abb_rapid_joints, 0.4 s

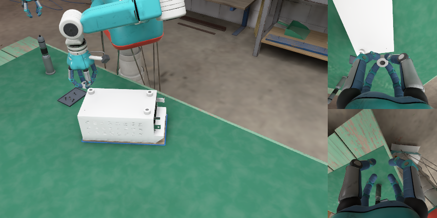R joints 77 76 -70 117 -84 85 97, 412 -305 190, 0 0 -100, -76 64 0, 42, tips 0 -28 124, 27 0 123, 0 28 123, -27 0 123. L joints 50 117 -51 118 -69 79 119, 314 501 244, 0 0 -100, -17 99 0, 20, tips 0 16 123, 16 0 123, 0 -18 123, -17 0 123. Torso joints 412. Base. Camera 406 1362 848, -31 -69 -66, -91 41 0
T_ROB_R: MoveAbsJ [77.4,76.4,-70.3,116.7,-84.0,85.2,97.0], vmax, fine, tool0;
T_ROB_R: g_MoveTo 42.1;
T_ROB_R: Set_thumb [0.0,-27.8,123.7];
T_ROB_R: Set_index [27.4,0.0,122.8];
T_ROB_R: Set_middle [0.0,27.7,123.3];
T_ROB_R: Set_ring [-27.4,0.0,123.2];
T_ROB_L: MoveAbsJ [50.2,117.0,-50.6,118.1,-68.8,79.4,118.7], vmax, fine, tool0;
T_ROB_L: g_MoveTo 20.0;
T_ROB_L: Set_thumb [0.0,15.5,122.7];
T_ROB_L: Set_index [16.0,0.0,123.1];
T_ROB_L: Set_middle [0.0,-17.9,122.5];
T_ROB_L: Set_ring [-17.2,0.0,122.9];
Set_torso [412.3];
Set_base [0.0,0.0,0.0];

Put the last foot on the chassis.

T_ROB_R: MoveAbsJ [75.3,83.1,-69.6,122.1,-83.3,83.6,100.5], vmax, fine, tool0;
T_ROB_R: g_MoveTo 42.4;
T_ROB_R: Set_thumb [0.0,-27.9,123.7];
T_ROB_R: Set_index [27.5,0.0,122.8];
T_ROB_R: Set_middle [0.0,27.8,123.3];
T_ROB_R: Set_ring [-27.3,0.0,123.1];
T_ROB_L: MoveAbsJ [52.5,106.0,-46.6,113.4,-73.8,86.7,120.3], vmax, fine, tool0;
T_ROB_L: g_MoveTo 5.1;
T_ROB_L: Set_thumb [0.0,6.7,118.8];
T_ROB_L: Set_index [4.0,-1.0,117.2];
T_ROB_L: Set_middle [-2.0,-4.9,116.5];
T_ROB_L: Set_ring [-4.2,-1.0,115.9];
Set_base [20.1,-3.9,7.5];
